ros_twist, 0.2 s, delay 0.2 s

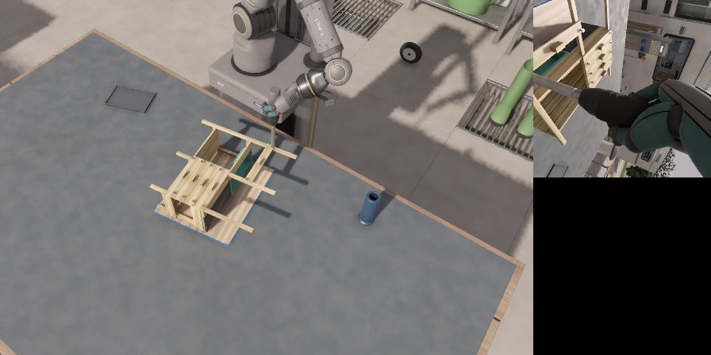R 264 200 256, -1 -79 -62, 100 -1 0, 0, tips 14 40 102, 20 46 102, 4 36 103. Base. Camera 972 724 1138, -48 -35 -81, -60 80 1

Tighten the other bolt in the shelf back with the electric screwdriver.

twist: {linear: {x: 0.000, y: 0.000, z: 0.000}, angular: {x: -0.02, y: 0.00, z: 0.00}}
gripper: {position: 0.000}
thumb: {thumb_x: 0.000, thumb_y: 0.000, thumb_z: 0.000}
index: {index_x: 0.000, index_y: 0.005, index_z: 0.003}
middle: {middle_x: 0.000, middle_y: 0.000, middle_z: 0.000}
cmd_vel: {linear: {x: 0.000, y: 0.000}, angular: {z: 0.00}}
